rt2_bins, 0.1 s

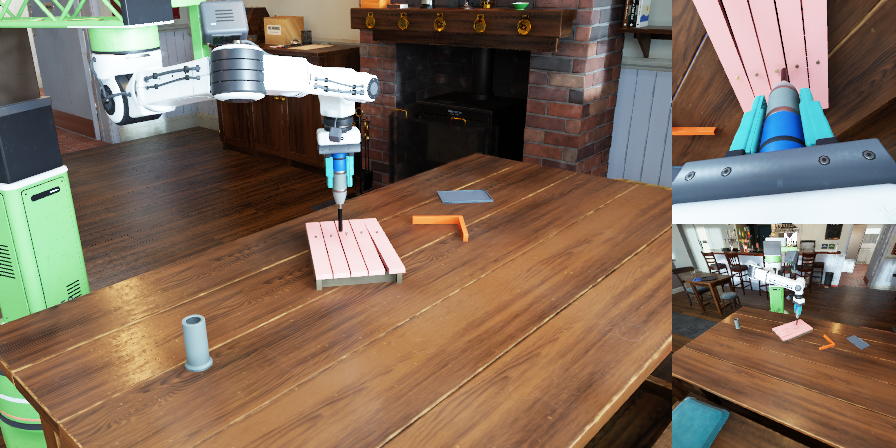R 723 213 176, 0 0 -100, -85 -52 1, 35. Base. Camera 1329 -1084 625, -40 84 -36, 91 42 -3

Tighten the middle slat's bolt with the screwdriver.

0 131 130 127 128 128 128 255 128 128 128
